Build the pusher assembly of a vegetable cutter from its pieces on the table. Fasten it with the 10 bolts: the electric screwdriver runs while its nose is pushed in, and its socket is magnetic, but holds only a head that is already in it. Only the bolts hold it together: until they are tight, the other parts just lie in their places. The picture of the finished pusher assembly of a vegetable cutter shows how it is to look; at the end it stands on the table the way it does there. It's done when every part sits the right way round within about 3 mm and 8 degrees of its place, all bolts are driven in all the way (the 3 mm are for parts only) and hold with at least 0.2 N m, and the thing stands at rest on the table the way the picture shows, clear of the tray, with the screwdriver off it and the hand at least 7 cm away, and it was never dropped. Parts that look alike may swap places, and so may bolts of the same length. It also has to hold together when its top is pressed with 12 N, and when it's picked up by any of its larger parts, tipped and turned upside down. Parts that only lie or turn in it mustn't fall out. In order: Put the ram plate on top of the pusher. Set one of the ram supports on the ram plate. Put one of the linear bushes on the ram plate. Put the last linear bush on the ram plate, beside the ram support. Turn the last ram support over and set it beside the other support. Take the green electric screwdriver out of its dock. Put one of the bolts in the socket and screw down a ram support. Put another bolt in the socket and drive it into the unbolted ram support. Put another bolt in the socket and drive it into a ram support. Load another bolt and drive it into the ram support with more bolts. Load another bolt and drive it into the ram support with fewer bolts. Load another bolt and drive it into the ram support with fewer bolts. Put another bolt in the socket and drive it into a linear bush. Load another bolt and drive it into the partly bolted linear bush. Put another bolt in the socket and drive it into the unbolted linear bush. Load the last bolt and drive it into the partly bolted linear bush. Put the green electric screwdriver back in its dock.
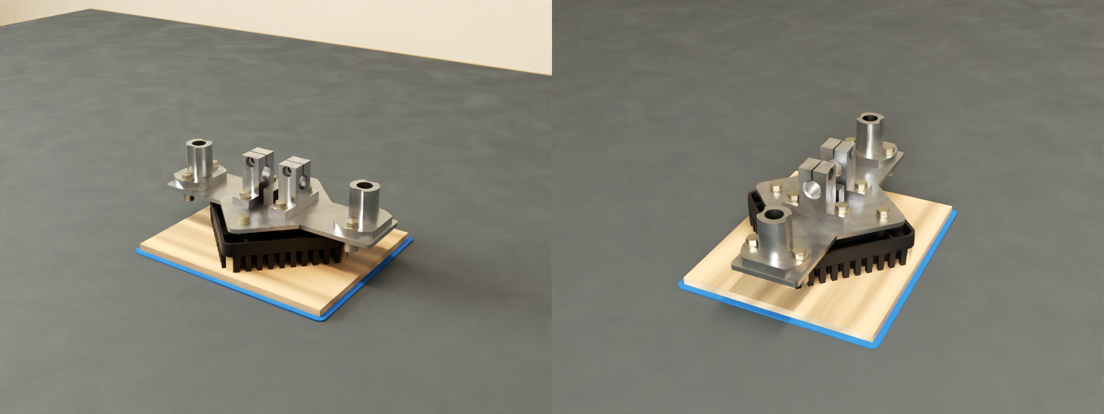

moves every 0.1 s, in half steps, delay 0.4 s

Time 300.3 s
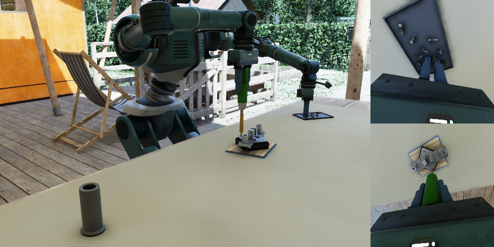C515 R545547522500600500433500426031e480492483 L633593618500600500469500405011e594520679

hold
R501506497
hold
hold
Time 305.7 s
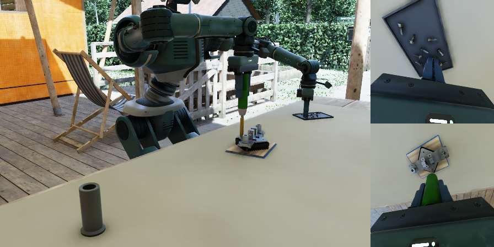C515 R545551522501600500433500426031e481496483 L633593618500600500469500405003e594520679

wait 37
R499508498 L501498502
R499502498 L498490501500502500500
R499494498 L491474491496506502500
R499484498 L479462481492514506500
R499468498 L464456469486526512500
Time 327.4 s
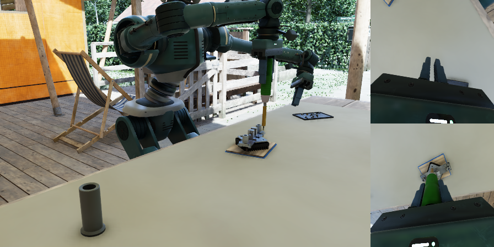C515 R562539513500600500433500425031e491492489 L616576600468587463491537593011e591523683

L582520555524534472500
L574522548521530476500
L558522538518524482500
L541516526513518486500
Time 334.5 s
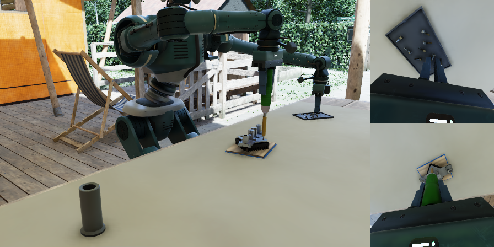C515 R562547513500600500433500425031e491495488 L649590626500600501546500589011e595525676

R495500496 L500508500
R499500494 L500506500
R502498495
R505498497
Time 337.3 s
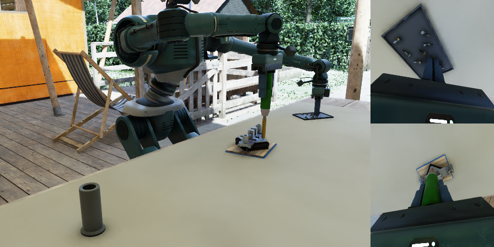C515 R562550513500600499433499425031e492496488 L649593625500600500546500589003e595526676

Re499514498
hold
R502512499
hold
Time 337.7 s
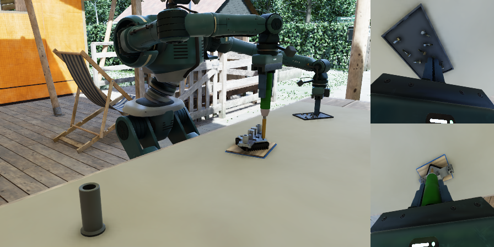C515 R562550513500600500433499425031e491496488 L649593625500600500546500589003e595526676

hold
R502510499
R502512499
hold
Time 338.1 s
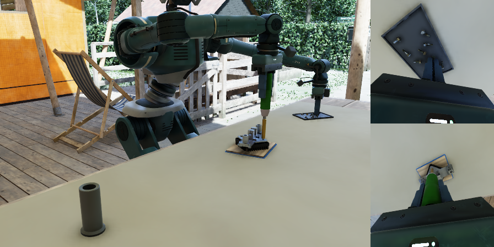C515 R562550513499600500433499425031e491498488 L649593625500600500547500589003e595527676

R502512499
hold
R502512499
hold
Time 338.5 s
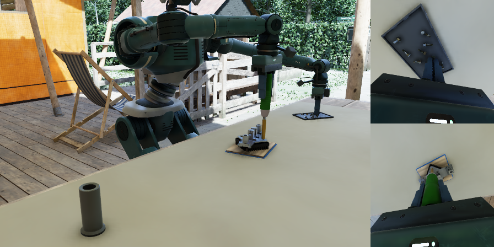C515 R562550513500600500433499425031e491498488 L649593625500600500546500589003e595527676

R502512499
hold
R502512499
hold
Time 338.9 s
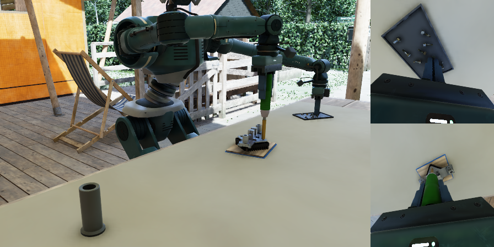C515 R562551513500600499433499425031e491498488 L649593625500600500546500589003e595527676

R502512499
hold
R502512499
hold
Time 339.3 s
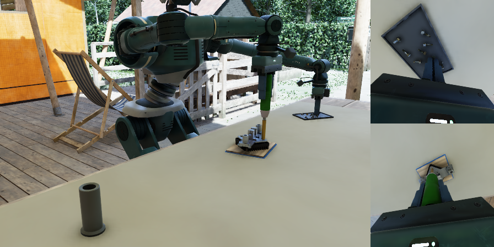C515 R562551513500600499433499425031e491498488 L649593625500600500546500589003e595527676

R502512499
hold
R502512499
hold
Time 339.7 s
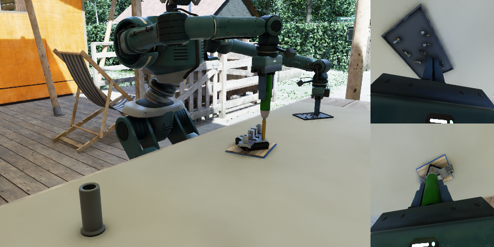C515 R562551513500600499433499425031e491498488 L649593625500600500546500589003e595527676

R503512501
hold
R502514499
hold
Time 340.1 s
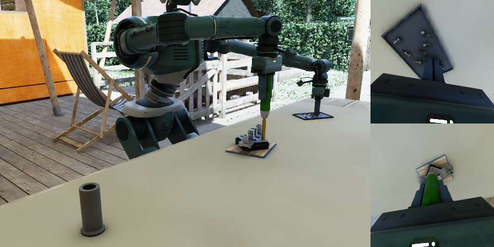C515 R562552513500600499434500425031e491498488 L649593625500600500546500589003e595527676

hold
hold
R503512501
hold
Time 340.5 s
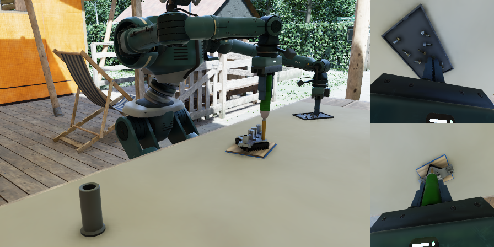C515 R562552513500600499433499425031e491498488 L649593625500600500546500589003e595527676

hold
hold
hold
hold
hold
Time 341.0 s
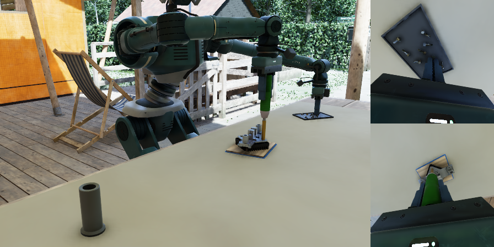C515 R562552513500600499433499425031e491498488 L649593626500600500546500589003e595527676

hold
R502514499e502550495
hold
hold
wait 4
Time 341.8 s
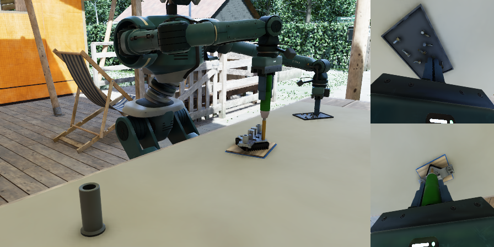C515 R562552513500600499433499425031e492504488 L649593626500600500546500589003e595527676

R503510501 L500498500
R504506500 L501490502
R504498500 L496476493496498502500
R502488499 L486464485494492505500
R501474502 L465456471489484513500
R502452504 L447454458484476517500
R500436504 L431458448480472522500
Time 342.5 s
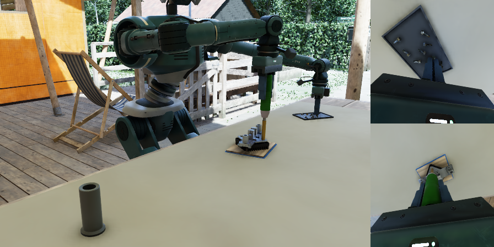C515 R562551513499600499433499425031e492503488 L648592626500600500546500589003e595526676

R498436505 L419466443478468527500
R498440514 L412474437478466532500
R494448528 L410480434479466533500
R489464548 L409486432478466536500
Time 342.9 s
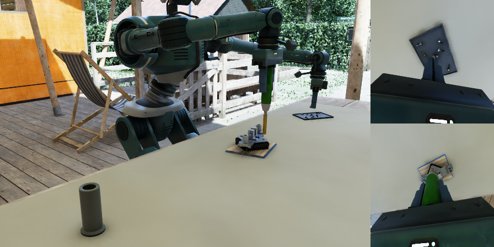C515 R562544513501600499433500425031e492501488 L640583618491599490533512593003e594524678

R486480568e507464514 L409488432479466538500
R481490582 L409492432483468540500
R481492586 L405494434483470542500
R482496588 L405494434483470542500
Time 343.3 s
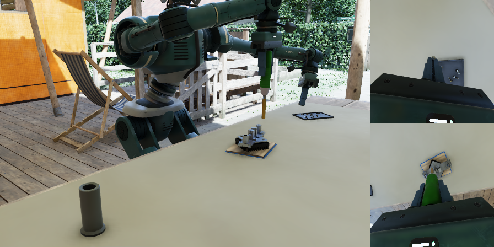C515 R561532517501600499433500426031e493495490 L622577605475592471505531595003e592522682

R482496588 L409492437486472543500
R483496581 L412492437488474547500
R486496570 L413494439490476546500
R490498550 L413496439490478546500
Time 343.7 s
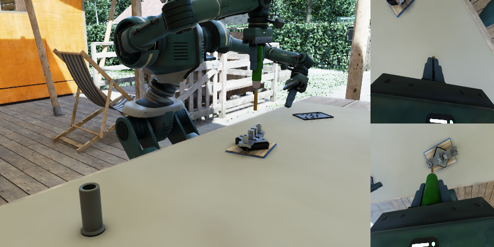C515 R558530535501600499433500425031e496489493 L602576591459578452473539588003e591524683

R492496533 L412496437491480548500e501538479
R497496515e504490507 L412494433492482549500
L412490433493484548500
L419488443494488546500
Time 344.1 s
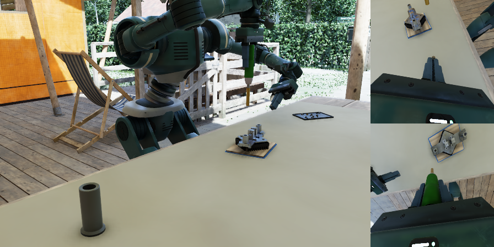C515 R554530551500600499433500425031e501487498 L583574577447558438445532577003e590528682

L433488453494492541500
L451492467495494530500
L468496476497496520500
L482498487498498510500
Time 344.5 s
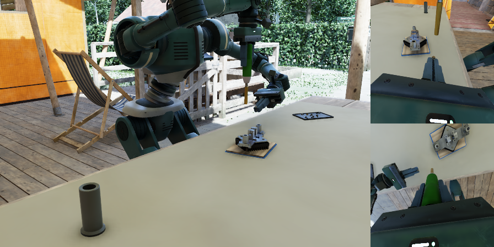C515 R554530554500600499433500425031e502485500 L564572563439533428428513568003e590538677

hold
hold
hold
hold
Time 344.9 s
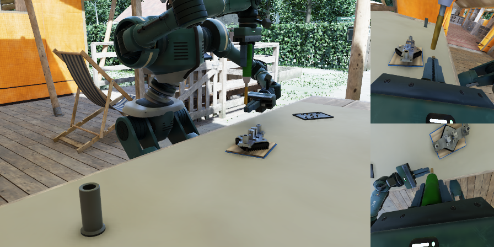C515 R554530554500600499433500425031e502485500 L555571557437518425424500565003e588547672

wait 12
R500500504
R503502510
R506504515
R506506517
R506506515
R505506509
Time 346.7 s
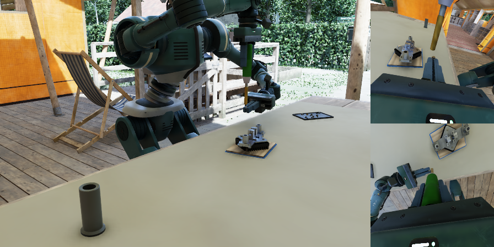C515 R554530554500600499433500425031e503485500 L555571556437518425424500564003e588548672

R502504504
R501504502
R498502501
R498502501
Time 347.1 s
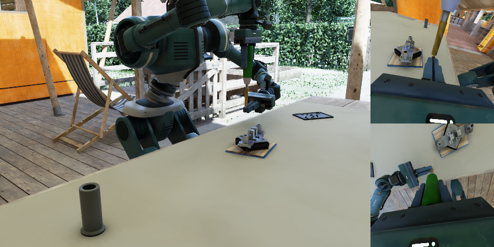C515 R555531557500600499433500425031e505486502 L555571556437518425424500564003e588548672

R499502498500472500500
R500502496501430502500
R500500496500402500500
R501500497500392500500
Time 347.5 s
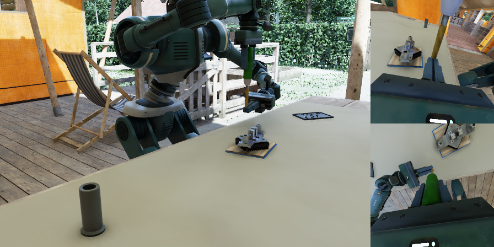C515 R555532558500600499433500425031e505486502 L555571556437518425424500564003e588548672

R500500500500390500500
R502500499500392500500
R499498498500446500500
R499498498500532500500
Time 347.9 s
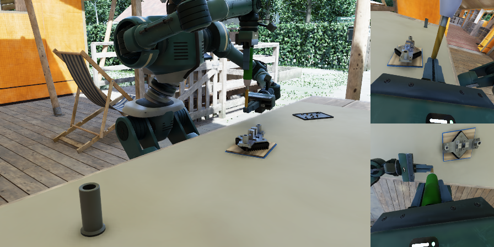C515 R555533557500600500470500405031e506489501 L555571556437518425423500564002e588548672

R498498501499590498500
R500500504499608498500
R502500504500610500500
R502500504500608500500
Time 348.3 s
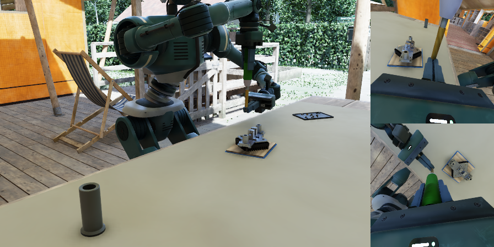C515 R555533557500600500535500406031e507493501 L555571556437518425423500564002e588548672

R502500504500580500500
R499500503499538498500
hold
hold
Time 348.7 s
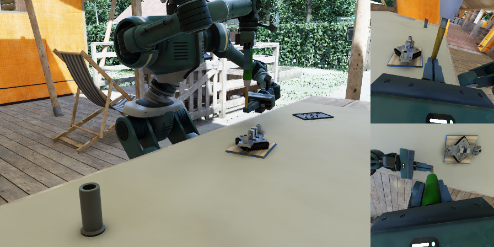C515 R555533557500600500464500407031e506489502 L555571556437518425424500565002e588548672

hold
hold
hold
hold
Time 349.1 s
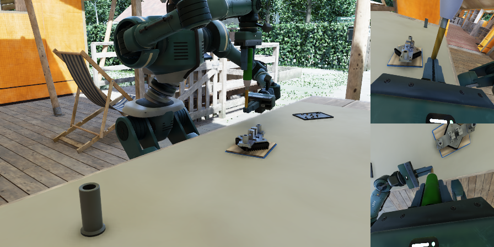C515 R555533558500600499433499425031e505487502 L555571556437518425424500564003e588548672

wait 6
L500498500500500500514
L500498500500500500508
hold
L497500499
L501500502
R502498499 L505498506
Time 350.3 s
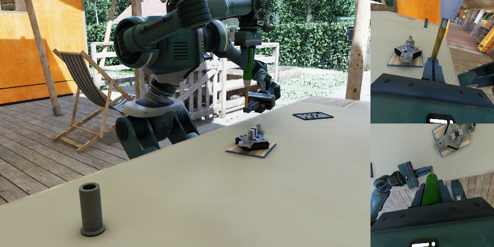C515 R555533558500600499434499425031e505487502 L555571556437519425423500564008e588548672

R500494496 L514498515504500503500
R497492486 L525500523510498506500
R499490471 L535504529522494511500
R499492454501502502500 L544506534537490519500
R497498437 L551506534550486528503
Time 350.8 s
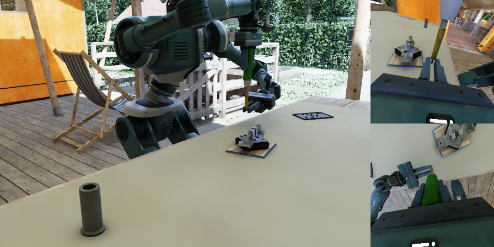C515 R555533558501600499434500425031e505487502 L555571557437518425424500564011e588548672

R492504423 L558508533561480536500
R491506417 L559508532567474538496
R492506414 L560506534568470537500
R496508421 L560506534567466535500
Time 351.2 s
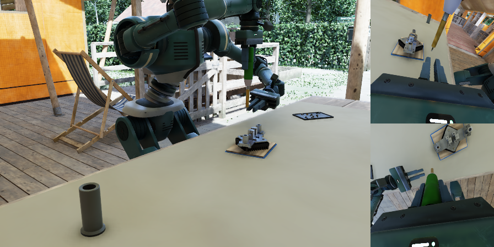C515 R555532552500600499433500425031e502487499 L562571563438525426422483560011e589541676

R498512434 L563508535567462533500
R497518450 L563510535565460534500
R496524466 L566510536564456532500
R495524482 L565508534562452529500
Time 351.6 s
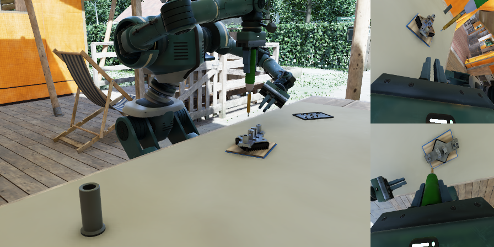C515 R553534535500600500433500426031e493490491 L575573570442542431424441528010e592530679

R497518495 L563508535561446527500
R498512501 L563506535560444525500
L562502538558442522500
L562500538555438519500
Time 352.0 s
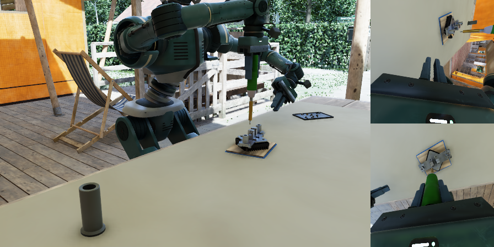C515 R553538523500600500433500426031e488494487 L588575578448560439441423474010e593524680

L562500538554434517500
L561502536551434516500
L561504536547432512500
L564508537545430508500
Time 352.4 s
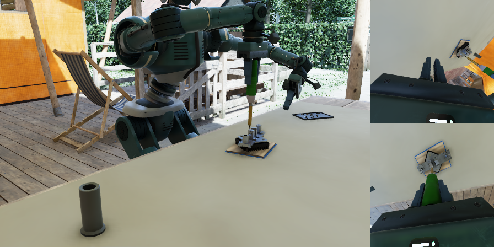C515 R552541523500600499433499426031e487495486 L602576586458576451476438425010e594521680

L565510539544428507500
L564512537540426504500
L564512537538424499500
R500498500 L564512537536424495500e510492484
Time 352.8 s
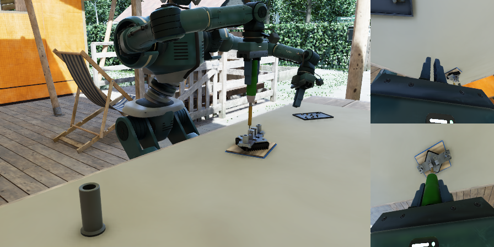C515 R552541523500600500433499426031e487495486 L615576594470588464524470408010e595519678

L563516540533424494500
L559518537528428493500
L554518535524434490500
L544514529519446488500
